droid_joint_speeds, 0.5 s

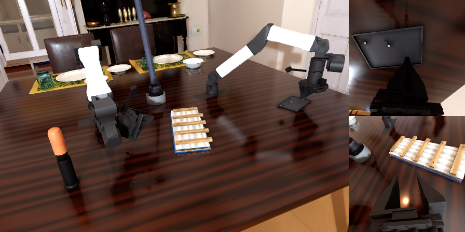R joints 2 28 106 75 35 58, 326 -129 98, -31 81 -50, 94 34 -3, 45. L joints -41 50 54 77 91 -38, 372 607 30, -2 0 -100, -5 100 0, 1. Camera 1188 -324 542, -84 29 -46, 36 93 -7

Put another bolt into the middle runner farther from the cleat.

[0.00, 0.00, 0.00, 0.00, 0.00, 0.00, 0.40, 0.05, -0.23, 0.41, -0.18, 0.01, -0.90, 1.00]
